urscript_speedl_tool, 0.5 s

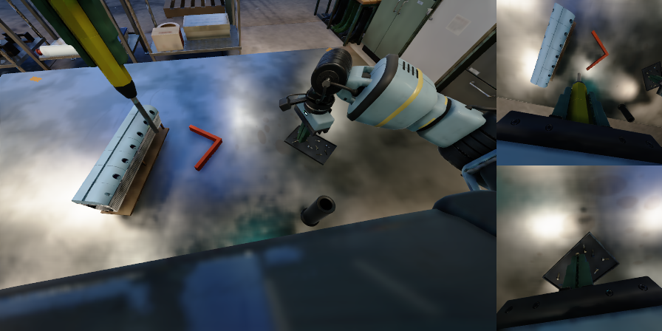R 171 406 351, -2 100 0, -30 -1 95, 2. L -206 119 258, 1 100 0, 99 -1 16, 30. Base. Camera 1205, 0 85 52, 100 0 0

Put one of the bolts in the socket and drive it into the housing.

speedl(in_tool([0.247, 0.004, -0.007, 0.05, 0.63, -0.26]), a=5) # right
rq_move(255) # right
speedl(in_tool([0.000, 0.000, 0.000, 0.00, 0.00, 0.00]), a=5) # left
rq_move(254) # left
set_base([0.000, 0.000, 0.000])
